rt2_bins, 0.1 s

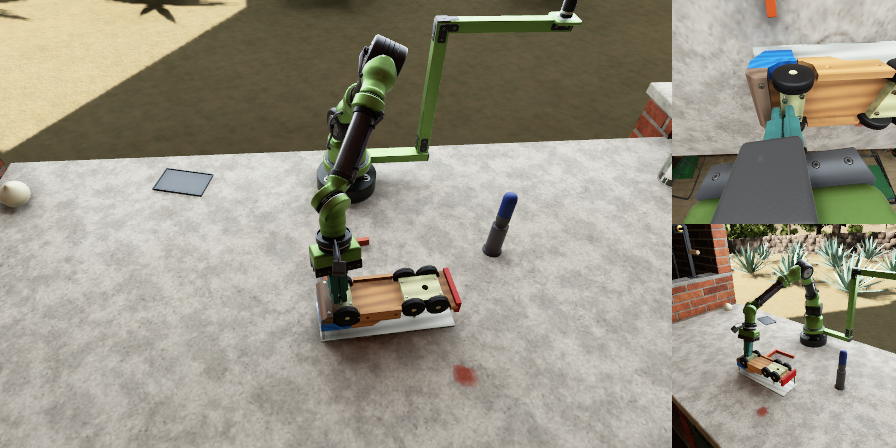R 467 -60 867, 25 5 -97, -22 98 0, 6. Camera 1060 -115 1685, -70 6 -71, 7 100 1

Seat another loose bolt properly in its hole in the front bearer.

0 128 128 128 128 128 128 254
